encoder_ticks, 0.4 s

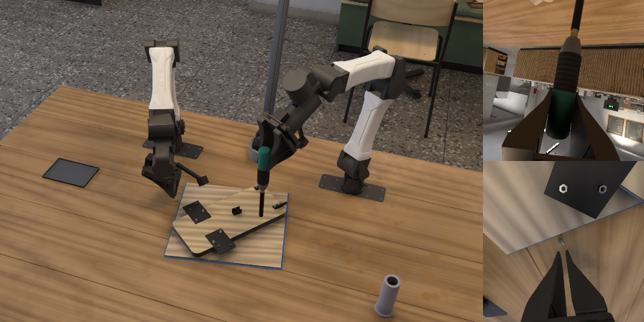R joints 22 1 124 59 99 113, 296 -190 30, 0 -17 -99, 100 -1 0, 8. L joints 33 -17 99 39 91 0, 367 102 287, 72 -46 -52, 54 84 0, 30. Camera 1355 363 1150, -73 -24 -64, -32 95 1
2299,2055,3458,2721,3175,3333,8,2423,1859,3171,2492,3078,2049,30

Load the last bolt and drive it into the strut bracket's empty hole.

2299,2059,3457,2717,3177,3320,8,2423,1859,3171,2492,3078,2049,20
